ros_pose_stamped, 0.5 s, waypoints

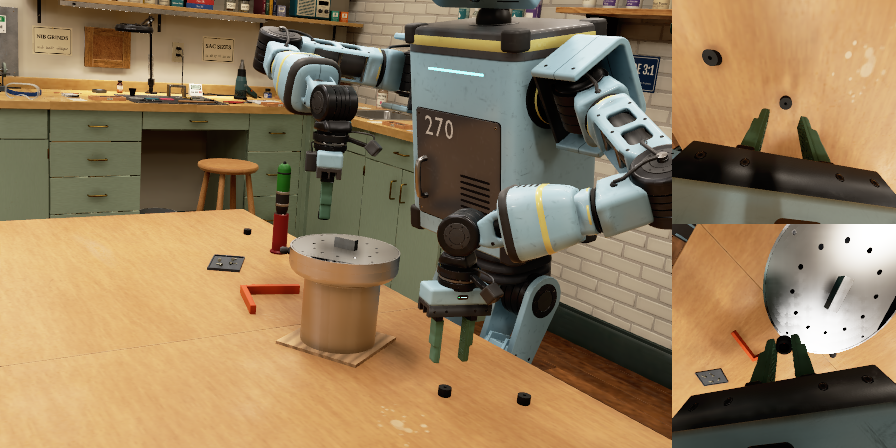R 368 -33 235, 0 0 -100, 49 87 0, 21. L 322 318 73, 0 0 -100, 96 -26 -1, 40. Base. Camera 1149 1226 572, -53 -82 -24, -85 52 8
right_pose: {position: {x: 0.3680, y: -0.0333, z: 0.2349}, orientation: {x: 0.255, y: 0.967, z: 0.000, w: 0.002}}
right_gripper: {position: 0.0209}
left_pose: {position: {x: 0.3221, y: 0.3184, z: 0.0731}, orientation: {x: -0.794, y: -0.607, z: 0.000, w: 0.003}}
left_gripper: {position: 0.0404}
base: {forward: 0.0000, left: 0.0000, turn_left: 0.000}

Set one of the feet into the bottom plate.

right_pose: {position: {x: 0.3711, y: -0.0291, z: 0.2277}, orientation: {x: 0.255, y: 0.967, z: 0.000, w: 0.002}}
right_gripper: {position: 0.0002}
